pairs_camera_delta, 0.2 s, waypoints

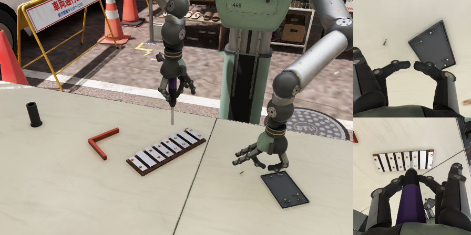R -13 -79 1179, -1 83 56, 76 -36 54, 21, tips 0 -22 144, 23 87 142, 0 18 145, -23 78 145. L 296 170 1090, -3 84 55, 93 22 -30, 5, tips 0 12 129, 23 -102 129, 0 -11 131, -23 -101 130. Base. Camera 808, 1 -83 -56

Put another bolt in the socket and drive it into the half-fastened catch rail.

R: position x=+0 y=-1 z=-1 grip=-15 thumb thumb_x=+0 thumb_y=+24 thumb_z=-11 index index_x=+0 index_y=+2 index_z=-2 middle middle_x=+0 middle_y=-35 middle_z=-20 ring ring_x=+0 ring_y=+0 ring_z=+0 | L: position x=-6 y=-6 z=+6 rotation rx=-0.6 ry=+22.2 rz=+14.2 grip=-1 thumb thumb_x=+0 thumb_y=+0 thumb_z=+1 index index_x=+0 index_y=+1 index_z=+0 middle middle_x=+0 middle_y=+0 middle_z=+0 ring ring_x=+0 ring_y=-1 ring_z=-1 | base forward=+0 left=+0 turn_left=+0.0
